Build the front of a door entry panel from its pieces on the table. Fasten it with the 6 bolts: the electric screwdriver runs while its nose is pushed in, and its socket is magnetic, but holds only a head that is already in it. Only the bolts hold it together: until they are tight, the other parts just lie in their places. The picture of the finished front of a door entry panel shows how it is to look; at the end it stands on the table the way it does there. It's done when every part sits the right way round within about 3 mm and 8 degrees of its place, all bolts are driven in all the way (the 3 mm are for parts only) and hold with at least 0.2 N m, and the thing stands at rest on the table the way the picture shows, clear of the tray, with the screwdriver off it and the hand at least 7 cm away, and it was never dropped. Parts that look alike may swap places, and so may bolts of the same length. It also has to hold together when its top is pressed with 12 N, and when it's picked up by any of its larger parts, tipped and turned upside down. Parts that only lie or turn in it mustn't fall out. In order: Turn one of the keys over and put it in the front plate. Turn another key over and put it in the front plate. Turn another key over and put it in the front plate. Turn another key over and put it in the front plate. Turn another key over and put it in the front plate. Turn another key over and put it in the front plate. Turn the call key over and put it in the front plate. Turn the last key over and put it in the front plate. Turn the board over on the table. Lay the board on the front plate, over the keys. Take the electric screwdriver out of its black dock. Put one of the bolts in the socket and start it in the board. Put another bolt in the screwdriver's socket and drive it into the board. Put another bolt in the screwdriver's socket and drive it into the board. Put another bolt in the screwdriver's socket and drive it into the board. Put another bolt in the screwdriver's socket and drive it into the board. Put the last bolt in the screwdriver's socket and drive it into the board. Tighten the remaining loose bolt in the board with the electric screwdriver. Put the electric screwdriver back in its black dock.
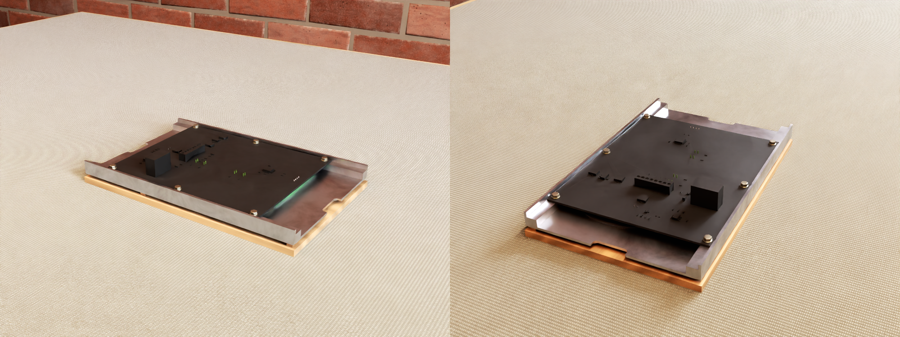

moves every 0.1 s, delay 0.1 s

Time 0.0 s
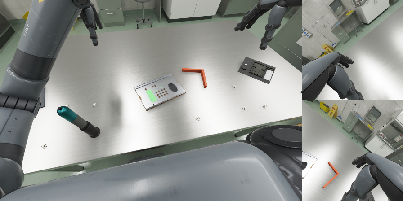C558 R585551350500600500481500598096t517487622i529606624m506607625r482607621e604497240 L447557363500600500520500402096t517513622i529394623m506393625r482393621e405569290 E489558

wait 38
E494499
E473495
E441490
E411484
E394481
E398482
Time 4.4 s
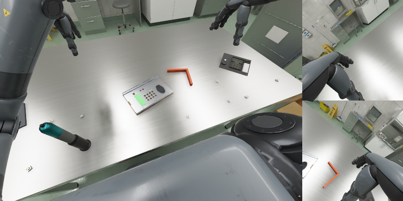C556 R553552367500600500456500590096t517487622i529606624m506607625r482607621e599498265 L416558344500600500544500410096t517513622i529394623m506393625r482393621e395570263 E474555

E422486
hold
hold
hold
hold
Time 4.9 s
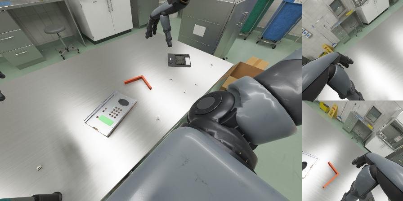C552 R507553376500600500429500571096t517487622i529606624m506607625r482607621e583499295 L385559310500600500571500430096t517513622i529394623m506393625r482393621e391570226 E455552

hold
hold
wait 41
Re500495501
R500501500 L500501500
Re501489502 Le501496495
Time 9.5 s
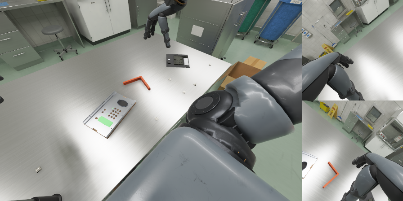C552 R506554376500600500429500571096t517487622i529606623m506607625r482607621e583499295 L385560309500600500571500430096t517513622i529394623m506393625r482393621e391571225 E455552

Re501486502 Le501494493
Re500483503 Le501492493
Re500484503 Le502493493
Re500483504 Le502492492
Re500482505 Le502491492
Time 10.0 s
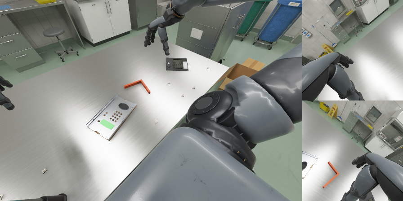C552 R506563376500600500429500570096t517487622i529606623m506607625r482607621e583499297 L385569309500600500571500430096t517513622i529394623m506393625r482393621e392577221 E455552

Re500481506 Le503490491
Re500480506 Le503489491
Re499480507 Le503489491
Re499481507 Le503489491
Re499482507 Le503489492
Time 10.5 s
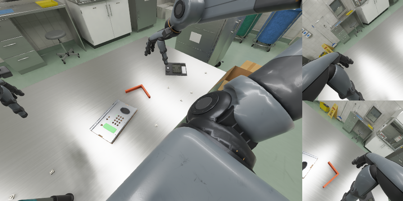C552 R506576376500600500429500570096t517487622i529606623m506607625r482607621e583502300 L385583309500600500571500430096t517513622i529394623m506393625r482393621e393583217 E455552

Re499483507 Le503490493
Re499484507 Le503490493
Re499486507 Le503490494
R500499500e499488506 Le503491495
Re499490505 L500499500
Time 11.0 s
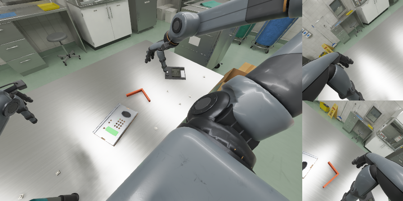C552 R506585376500600500429500571096t517487622i529606623m506607625r482607621e582502304 L385591309500600500571500430096t517513622i529394623m506393625r482393621e395587213 E455552

hold
Re500494502 Le501496497
hold
hold
hold
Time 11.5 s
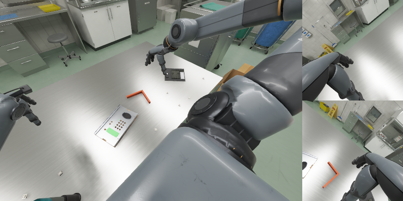C552 R506588376500600500429500571096t517487622i529606623m506607625r482607621e582502305 L385594309500600500571500430096t517513622i529394623m506393625r482393621e396588212 E455552

hold
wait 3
E512502
E538507
E572513
E602518
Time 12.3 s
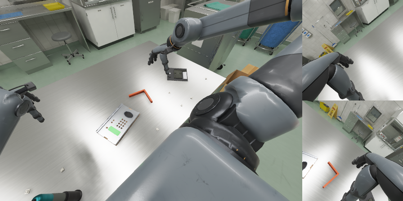C554 R525587374500600500439500579096t517487622i529606623m506607625r482607621e591502294 L396593324500600500561500421096t517513622i529394623m506393625r482393621e394587226 E463553

E621522
E623522
E607519
E575513
hold
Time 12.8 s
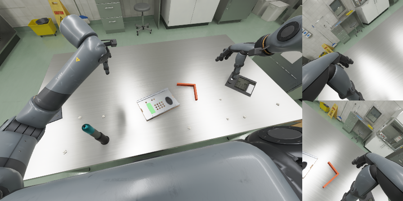C559 R596586342500600500490500599096t517487622i529606623m506607625r482607621e610500239 L460592368500600500511500401096t517513622i529394623m506393625r482393621e406586286 E494559

hold
hold
hold
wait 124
Lm500504500
Lm500524498r501516502
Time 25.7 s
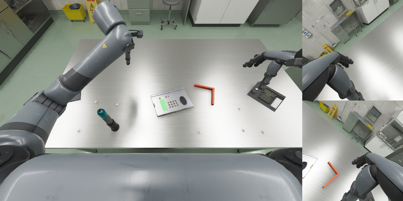C560 R605585333500600500500500600096t517487622i529606623m506607625r482607621e609500229 L472591371500600500501500400096t517513622i529394623m506394625r482393621e411585295 E500560

Lm500550481r504543493
Li500501500m500554457r505561466
Lm500533458r503546449
Lm500512475r501521460
hold
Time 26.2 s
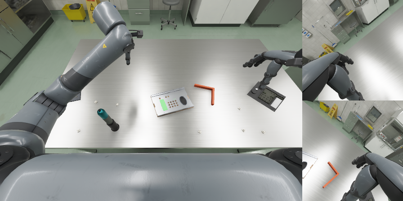C560 R605585333500600500500500600096t517487622i529606623m506607625r482607621e609500229 L472591371500600500501500400071t517513622i529395624m506455580r487460575e411585295 E500560

Lm500501495r500501493
Lr500500495
Lm500500497r500499496
Rm500488501r501494501
Rm500457489r503467498
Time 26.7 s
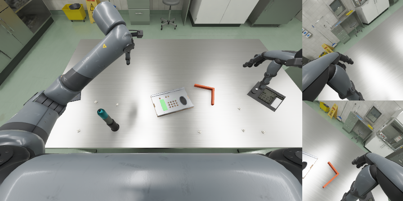C560 R605585333500600500500500600096t517487622i529606623m506606625r482607621e609500229 L472591371500600500501500400071t517513622i529395624m506456575r487460567e411585295 E500560

Ri500499500m500442465r505439475
Rm500457456r504446454
Rm500481467r502472452
Rr500493474
Rm500498493
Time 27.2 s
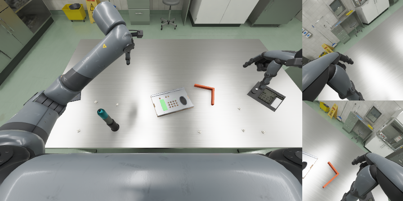C560 R605585333500600500500500600071t517487622i529605624m506544579r487540571e609500229 L472591371500600500501500400071t517513622i529395624m506456575r487460567e411585295 E500560

Rr500500495
Rm500500497
hold
hold
hold
hold
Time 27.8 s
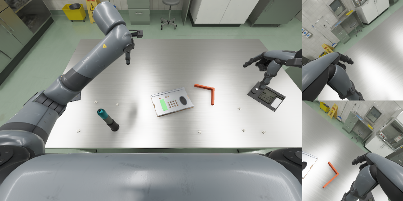C560 R605585333500600500500500600071t517487622i529605624m506544575r487540567e609500229 L472591371500600500501500400071t517513622i529395624m506456575r487460567e411585295 E500560

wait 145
R499500501499499500500t500503501i499492501 L499501499500502500500t500497501i499508502
R497500506496493502500t500508502i499486502 L499504498500507500500t500492502i499514502
R494500513492487504500t500512502i499485501 L498509495500514501500t500488501i499515498
R489501524488483506500t500510501i499487500 L497518491500520501500t500490501i499511495
R483504532486482509500t500511500i499489500 L495526488500524501500t500490497i499510488
R477507535485484513500t500509500i499488500 L492532486500525500500t500490492i499511487
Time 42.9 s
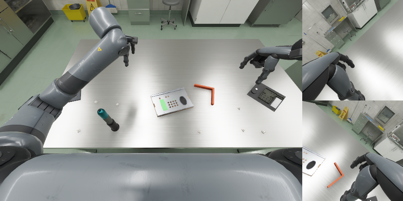C560 R600586342493598483475515596046t517501624i527584625m506544575r487540567e621515243 L471599368498600500472500404046t517499623i527416619m506456575r487460567e405588288 E500560

R471509533485487516500t500510500i499488500e521574557 L490534484500524500500t500488486i499510490
R464514525487491520500t500510500i499488500 L489536482500525500500t500489487i499510496
R459518515489496523500t500509500i499489500 L489539481500527500500t500490492i499509499
R462522501493502526500t500508500i500494500 L488541480499527500500t500490497i499512500
R467523490498507527500t500508500i500497500 L488539481499527500500t500490499i499506500
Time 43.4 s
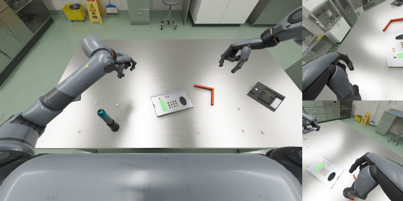C560 R582593352464584460455522587025t517515624i525568625m506544575r487540567e626545264 L466618359498600501434500425022t517482608i526431609m506456575r487460567e395590272 E500560

R472523481502510527500t500510500i500499500 L489538482500527500500t500490499i499506499
R477521476504512526500t500502499i500496499 L490537482500527500500t500492499
R481519474506513524500t500509498i499489497m500500498r500500498 L489535484499526500500t500498500i500502499
R485517474508513523500t501516496i498482494m500500497r500500497e504517459 L490532486499525499500t500501499i499506498m500500498r500500499
R490515476508512520500t502523493i498480491m500500497r500500497 L492528489499522499500t501495497i499510495m500500497r500500497e502503503
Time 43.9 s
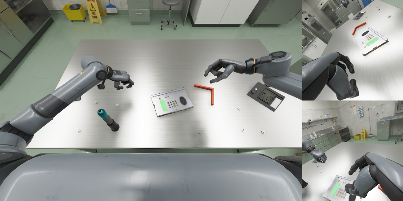C560 R568603342423559475468498595009t517526623i525559623m506544574r487540565e629552247 L460637350499600501406500466007t517471608i525439608m506456575r487460567e391589268 E500560

R494511480508511516500t500498501i501511503m500500502r500500502 L494523492499519500500t502488495i499513493m500500497
R496507485507509513500 L495517495499516500500i499507496m500500497r500500497
R497507489505506511500t499490503i501515505 L496515496499513500500t499503503i501490505m500500503r500500503
R498503494505505508500 L497511498500509500500t499505503
R499502496504504506500 L498510499500505500500t499505503r500500503
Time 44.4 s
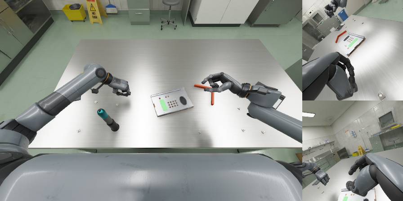C560 R565607334408538495487479597010t517528623i525565625m506544575r487540567e626565232 L458648347500600500400500496000t518465606i525444607m506456573r487460565e393589271 E500560

R500501498502502504500 L499507499
L500502499500501500500
hold
L500500500
hold
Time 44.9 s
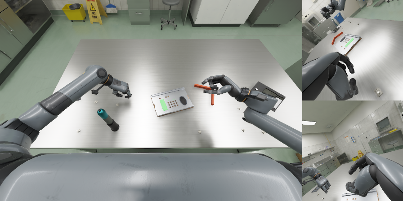C560 R565607333406534499490476597011t517527623i525566625m506544575r487540567e626568230 L457650346501600500400501500004t517468608i525439609m506456575r487460567e394590271 E500560

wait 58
Lt500498500i500501500
L497500498500507499500t500496499i500502499
L493501495500515499500t501493497i500506497m500500497r500500498
L489502493501521499500t501490496i499509496r500500497
L485503490501525499500t501491496i499508496m500500497r500500497
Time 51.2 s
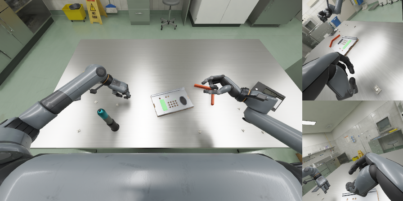C560 R565607333406534499490476597011t517527623i525566625m506544575r487540567e626568230 L455650345502600500401502514000t518463606i525443607m506456573r487460566e394589273 E500560

L483505489500527500500t499505503i500496503m500500502r500500502
L484507489499526501500
L487508490499523501500t499507503
L490509492500520501500
L493509494500516501500t500501500
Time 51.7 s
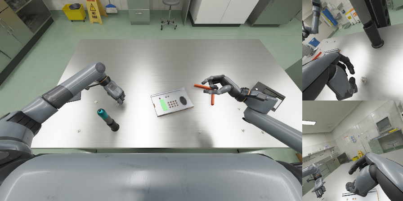C560 R565607333406534499490476597011t517527623i525566625m506544575r487540567e626568230 L448654339502600500418502557001t517466608i525441609m506456575r487460567e396587277 E500560

L496510495499511501500
L498507498499505501500
hold
L500500500
hold
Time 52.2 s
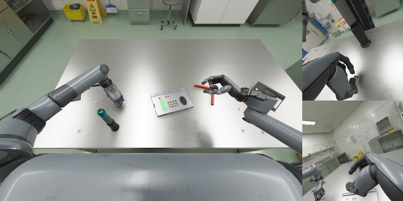C560 R565607333406534499490476597011t517527623i525566625m506544575r487540567e626568230 L446657338501600499426501568001t517466608i525441609m506456575r487460567e397588279 E500560

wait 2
L500501500
L500503500
L500504500
L500505500
L500505500
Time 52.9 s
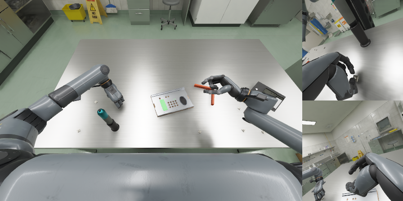C560 R565607333406534499490476597011t517527623i525566625m506544575r487540567e626568230 L446659338501600499426501568001t517466608i525441609m506456575r487460567e398588279 E500560

L500504500
hold
L500502500
L500502500
L500502500
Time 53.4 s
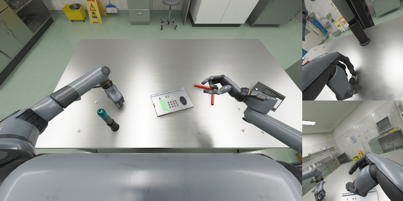C560 R565607333406534499490476597011t517527623i525566625m506544575r487540567e626568230 L446660338501600499426501568001t517466607i525441609m506456575r487460567e398589279 E500560

L500500500
hold
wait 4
Lt500495500i499505500
hold
Li499505500
